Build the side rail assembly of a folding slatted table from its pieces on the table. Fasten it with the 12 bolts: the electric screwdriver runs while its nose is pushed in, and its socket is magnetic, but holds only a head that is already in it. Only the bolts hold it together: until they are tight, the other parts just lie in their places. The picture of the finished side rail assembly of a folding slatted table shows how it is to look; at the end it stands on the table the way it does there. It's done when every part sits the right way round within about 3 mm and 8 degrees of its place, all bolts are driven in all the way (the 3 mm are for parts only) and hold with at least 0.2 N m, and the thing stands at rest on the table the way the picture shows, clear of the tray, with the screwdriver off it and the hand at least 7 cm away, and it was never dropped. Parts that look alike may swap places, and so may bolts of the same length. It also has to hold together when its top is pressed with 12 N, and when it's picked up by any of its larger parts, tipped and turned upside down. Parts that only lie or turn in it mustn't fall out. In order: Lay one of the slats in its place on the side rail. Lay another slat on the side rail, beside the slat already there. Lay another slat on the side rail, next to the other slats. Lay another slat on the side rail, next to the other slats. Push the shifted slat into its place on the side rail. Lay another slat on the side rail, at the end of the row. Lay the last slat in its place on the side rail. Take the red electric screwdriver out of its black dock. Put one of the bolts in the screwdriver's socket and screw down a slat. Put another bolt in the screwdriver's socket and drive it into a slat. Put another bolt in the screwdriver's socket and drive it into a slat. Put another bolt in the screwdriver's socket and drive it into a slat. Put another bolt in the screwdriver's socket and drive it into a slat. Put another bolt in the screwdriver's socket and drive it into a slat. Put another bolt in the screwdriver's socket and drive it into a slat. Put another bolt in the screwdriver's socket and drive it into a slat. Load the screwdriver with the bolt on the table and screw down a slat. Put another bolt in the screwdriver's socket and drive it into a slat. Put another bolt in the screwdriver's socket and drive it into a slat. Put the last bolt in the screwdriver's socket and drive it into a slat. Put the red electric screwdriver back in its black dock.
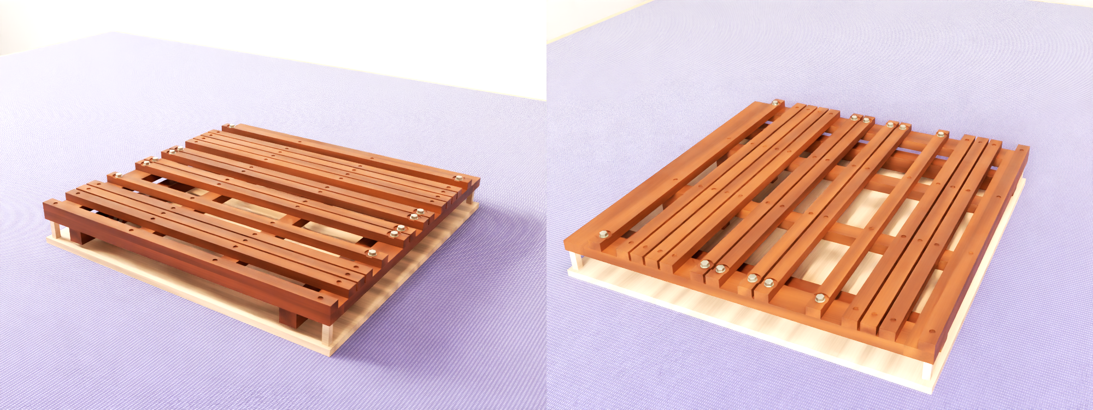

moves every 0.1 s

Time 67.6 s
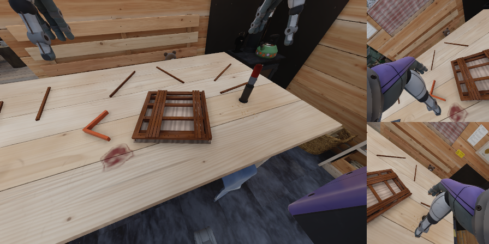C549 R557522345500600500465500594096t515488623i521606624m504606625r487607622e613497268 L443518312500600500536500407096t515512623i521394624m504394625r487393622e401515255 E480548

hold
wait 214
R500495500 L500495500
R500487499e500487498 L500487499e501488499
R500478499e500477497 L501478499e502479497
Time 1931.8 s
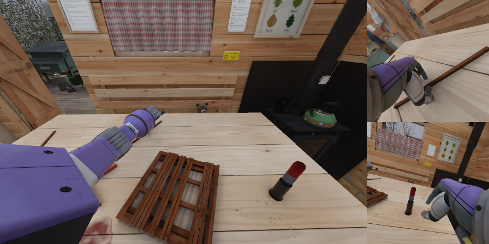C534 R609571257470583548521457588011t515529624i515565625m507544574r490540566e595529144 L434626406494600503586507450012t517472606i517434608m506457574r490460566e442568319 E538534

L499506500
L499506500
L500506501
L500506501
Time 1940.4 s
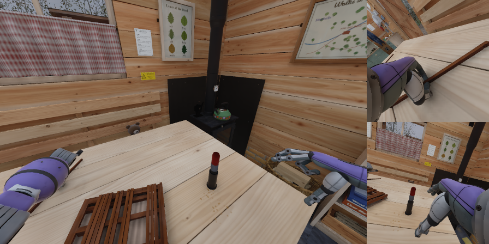C527 R578576310449583525471457585096t515488623i524606624m506606625r490540566e626534208 L351635345493600499600507504000t518462605i519443607m507455563r490457556e406574277 E504526

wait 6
Lt502495498
hold
hold
hold
hold
Rt500501500i500499500m500499500
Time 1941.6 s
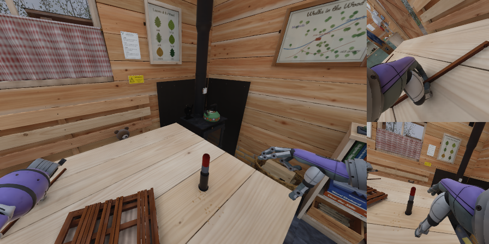C526 R571576316447583521464457583096t515488623i524606624m506606625r490540566e627534218 L342636332493600499599507512000t518462605i519443607m507455563r490457556e402574269 E501525

R497499501501499500500 L500498500
R494497501503498499500t500502501i500498501m500498500 L500493500
R491495502506497498500 L500488500t501494498i501506497
R489494502508495498500t500504501i500496501m500496500 L500484500
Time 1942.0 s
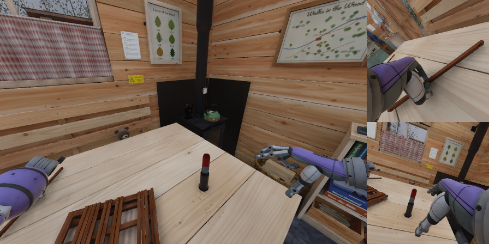C526 R569575317448582524461452579096t515489624i524604625m506605625r490540566e628535218 L342632332493600499599507512000t519462605i519443607m507455563r490457556e401574267 E501525

R485493503509494498500t500503501 L501476500
R482492504511493497500t500504500 L503468500t500493497
R480490504513492496500t500504501i500499500m500498500 L512464501501502497500i501507496
R478490504513491496500t500512502i500495501m500494501r500500499 L524466502503504493500
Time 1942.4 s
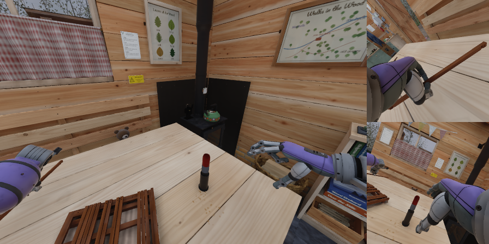C526 R561571318449580532450443565090t515495625i524600626m506601625r490540566e628538221 L346619333495600500599505510000t518462605i519443607m507455563r490457556e397572263 E501525

R479491505514492495500t501526502i499487502m500487501r500500497 L538473502504506490500
R480491505514492495500t501530501i499485502m500485500 L547481502504507489500
R480490505514492495500t502536495i499481500m500482498r500500497 L551484503505507488500e495504488
R479490506513492494500t502526494i499485499m500486498r500500497 L551483504506507487500
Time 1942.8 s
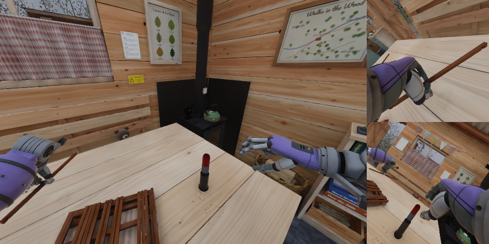C526 R553567321451576542439436546034t516532624i523580627m506582625r490540562e627542226 L365610334511599508599489500000t518462606i519443607m507455563r490457556e393574257 E501525

R478490505513492494500t499487499i501497498m500497500r500500504 L551484504506507487500
R477490504513492494500t498483501i501497498m500495501 L551486504506507488500
R478490504513492494500t498478502i501504499m500502501r500500504 L551486504506507488500
R478490504513493493500t499493500i501500500m500499500 L552484505507507488500
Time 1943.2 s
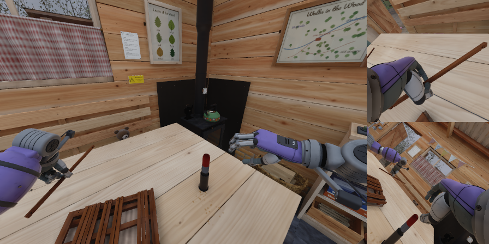C526 R543563323452572550428435526046t515517625i523578625m506578625r490540566e626547233 L387603336527595515596474489000t518462606i519443607m507455563r490457556e394577255 E501525

R479491505513493493500t500492500i500506500m500506500 L551484504507507488500e506509502
R478491505513493493500t500498500i500501500m500501500 L551483504508507488500e503504501
R478491505513493493500t500498500i500502500m500502500 L551483504508507488500e499498500
R478490505513493492500t500503500i500497500m500497500 L552484505508506488500e499497501
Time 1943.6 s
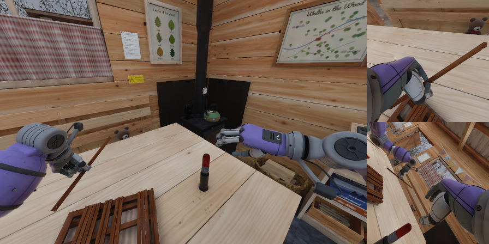C526 R534559326454567559420440506052t515513625i524581625m506581625r490540566e623550241 L409596338544587522589462476000t518462606i519443607m507455563r490457556e395579255 E501525

R479490505513493492500t500507500m500498500 L552485504509506488500
R479490505513494492500t501515498i500494499m500494499r500501498 L551484504509506489500
R479490504513494491500t502527494i499488498m500488497r500500497 L552484505509506489500e513511508
R480491504513494491500t502528492i499485497m500485496r500500497e492497520 L551483506509506489500
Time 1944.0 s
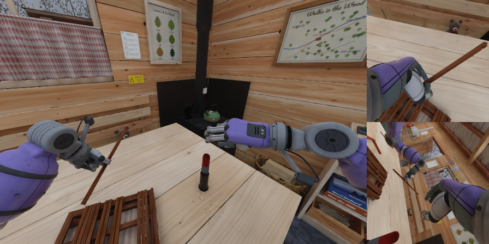C526 R525554328457561567413452488022t516534621i523571624m506571623r490540564e620551250 L431589340558576529580453463000t518462606i519443607m507455563r490457556e399582258 E501525

R480491504513494491500t502525491i499485497m499485496r500500497 L551483505510506489500
R480490505513494491500t501511497i499491499m499491499r500500497 L552484503510506489500
R480490505512495491500t498479507i501506503m500506504r500500504 L551484502510505490500
R480492506511495491500t498477508i501507503m501507504 L550485502510504490500
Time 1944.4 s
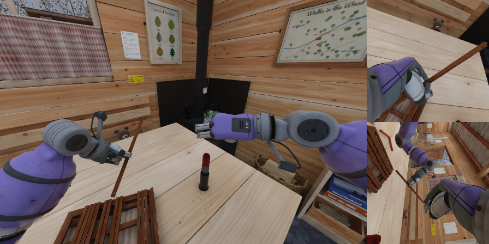C526 R517549330458553574410467473011t516539621i523565624m506564624r490540564e616549259 L453581341571562534570448450000t518462606i519443607m507455563r490457556e407587262 E501525

R481494507510496492500t498481506m501506503r500500504 L549485503511504490500
R484498508508497493500t499494502i501500501m500500501 L548486504511504490500
R486500509506498495500 L550485505511504490500
R489502510504499497500i500499500m500499500 L551484505511504490500e526508508
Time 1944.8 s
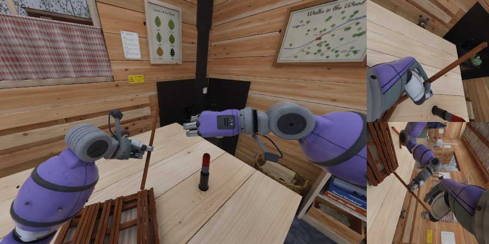C526 R510548334460549577408479466025t515527625i524567626m506567625r490540566e610548267 L474574344580546538559448438000t518462606i519443607m507455563r490457556e418592266 E501525

R491503510503499498500 L552483504511503491500
R492505510 L550484504511503491500
R494506509 L547487503510502491500
R496505508 L541490503509502492500
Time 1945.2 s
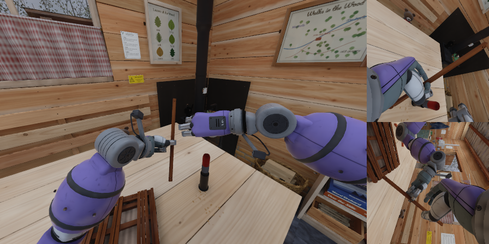C526 R507551338460548578408481465024t515527625i524566625m506567625r490540566e607550271 L495567346587529541550451428000t518462606i519443607m507455563r490457556e430596269 E501525

R496505508 L531492502507501494500
R495505508 L520495502505501496500i501507497
R495505508 L510497501
R496504508
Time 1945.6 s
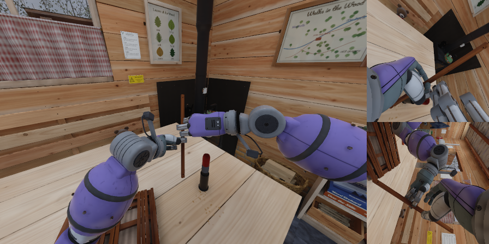C526 R505553342460548578408481465024t515527625i524566625m506567625r490540566e604551273 L503565346588523541547454425000t518462606i519444607m507455563r490457556e437598270 E501525

R496504506
R497503505
hold
hold
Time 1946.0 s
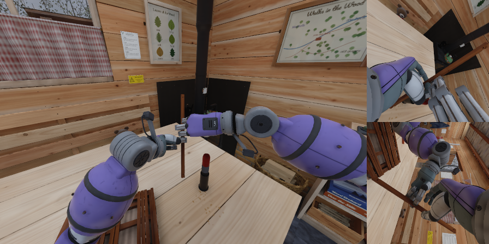C526 R504554343460548578408481465024t515527625i524566625m506567625r490540566e603552274 L503565346588523541547454425000t518462606i519444607m507455563r490457556e437598270 E501525

hold
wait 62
Lt500493496
hold
hold
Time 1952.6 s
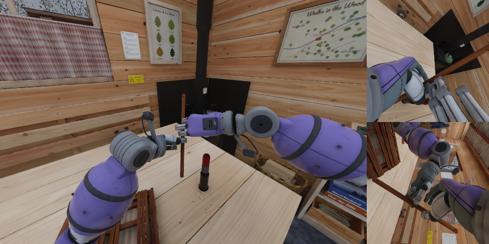C526 R504554343460548578408481465024t515527625i524566625m506567625r490540566e603552274 L503565346588523541547454425000t518462606i519444607m507455563r490457556e437598270 E501525

Lt501493496
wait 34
Li501506497
hold
hold
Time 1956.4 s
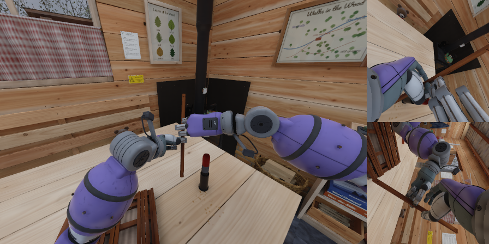C526 R504554343460548578408481465024t515527625i524566625m506567625r490540566e603552274 L503565346588523541547454425000t518462606i519444607m507455563r490457556e437598270 E501525

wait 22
R500501501
R497503505499499501500
R495505509498497502500
R495506510
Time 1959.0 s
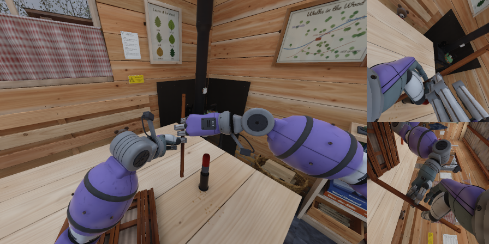C526 R503555346457549576410479463024t515527625i524566625m506567625r490540566e601553275 L503565346588523541547454425000t518462606i519444607m507455563r490457556e437598270 E501525

R496506509499499501500
R497505508e495501504
R497504506
hold
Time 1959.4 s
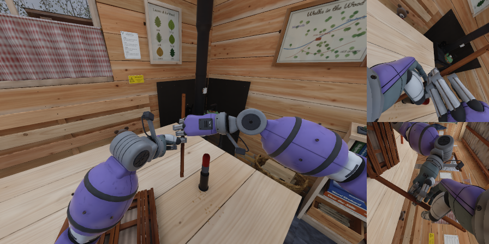C526 R501557349457549576410478463024t515527625i524566625m506567625r490540566e598555277 L503565346588523541547454425000t518462606i519444607m507455563r490457556e437598270 E501525

hold
Rt500502500
hold
Rt501506498i500497499m500497499r500500499
Rt501510497i500495499m500495498r500500497
Rt501510497i499495499m500495498
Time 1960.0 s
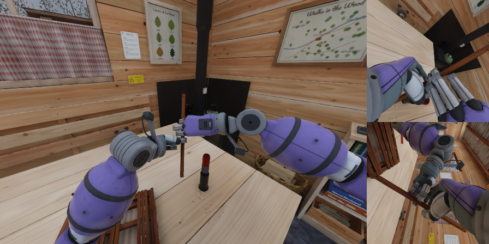C526 R501557349457549576410478463016t515533623i524564625m506564624r490540565e598555277 L503565346588523541547454425000t518462606i519444607m507455563r490457556e437598270 E501525

Rr500500497
Rr500500497 Lt502493496
Rt500503500i500499500m500498500
Rr500500497
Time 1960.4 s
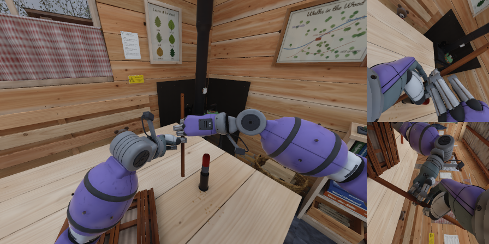C526 R501557349457549576410478463009t516537622i523561624m506562623r490540561e598555277 L503565346588523541547454425000t518462606i519444607m507455563r490457556e437598270 E501525

Ri500498500r500501497
Rt500504499i500497500m500497500
Rt500505498r500501498
Ri500497499m500497499r500501498
Rt501506499i500497499m499496499 Lt501492496i501507497
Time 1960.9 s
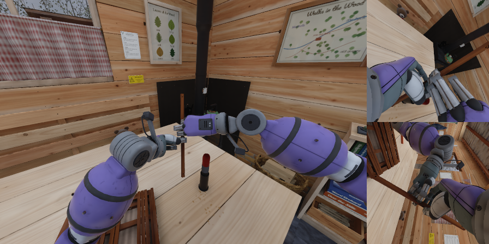C526 R501557349457549576410478463008t515538622i523560625m507561624r490542557e598555277 L503565346588523541547454425000t518462606i519444607m507455563r490457556e437598270 E501525

Rr500501499
Rr500501499
Rt501507498i500496499
Li501507496
Rm500496498
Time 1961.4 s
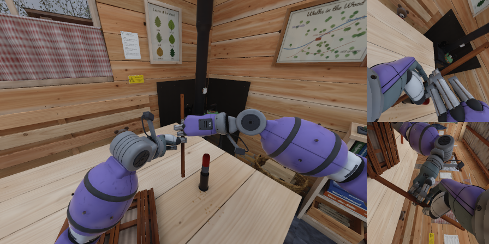C526 R501557349457549576410478463007t516537623i524560625m506560625r490543556e598555277 L503565346588523541547454425000t518462606i519444608m507455563r490457556e437598270 E501525

Rt501508497
hold
Rm500496499
Ri499496499
hold
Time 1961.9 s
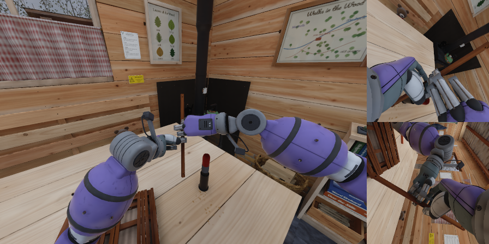C526 R501557349457549576410478463007t516538623i524560625m506560625r490543556e598555277 L503565346588523541547454425000t518462606i519444608m507455563r490457556e437598270 E501525

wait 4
Lt501493497i501506497
Rt501508498m500496498 Lt500497499i500503499
Lt500501500i500499500
hold
Lt500502500i500498500
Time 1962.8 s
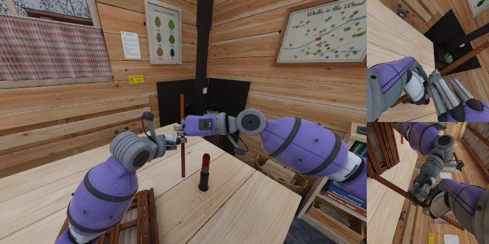C526 R501557349457549576410478463007t516537624i523559625m506560625r490543556e598555277 L503565346588523541547454425000t518463606i518442608m507455563r490457556e437598270 E501525

Lt500503500i500498500
Li499498500
hold
Li500499500m500501502r500501502
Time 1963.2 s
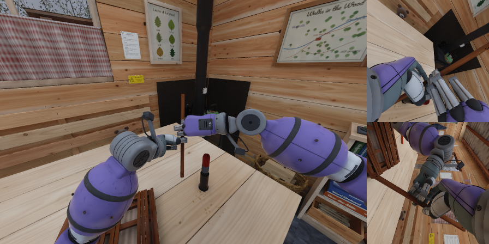C526 R501557349457549576410478463007t516537624i524560625m506560625r490543556e598555277 L503565346588523541547454425003t518466606i518440608m507455563r490457556e437598270 E501525

Rt501508497 Lt500505501i499495500m500501506r500501505
Lm500502507r500501505
Lt500504500m500501507r500501505
Li500499500m500500506r500501505
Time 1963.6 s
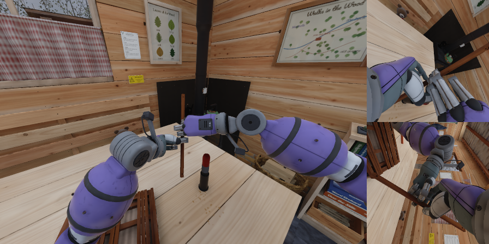C526 R501557349457549576410478463007t516538623i524560625m506560624r490543556e598555277 L503565346588523541547454425009t518470606i517435608m507457571r490459562e437598270 E501525

Lt500503500i500498500r500501505
hold
hold
L499500500
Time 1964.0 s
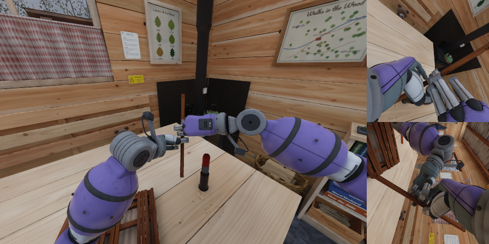C526 R501557349457549576410478463007t516537623i524560625m506560624r490543556e598555277 L503565346588523541547454425013t518473607i517434608m507456574r490459566e437598270 E501525

L493498497m500500501
L484496493
L478495490e480499493
L475494489501500501500
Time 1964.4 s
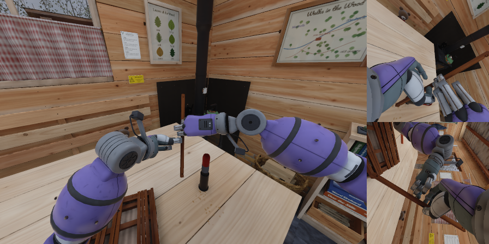C526 R501557349457549576410478463007t516537623i524560625m506560624r490543556e598555277 L496564343588523541547454425013t518473607i517434608m507456574r490459566e432598268 E501525

L470497488505502507500
L464501486510505513500
L459504484515508520500
L457507482518511524500
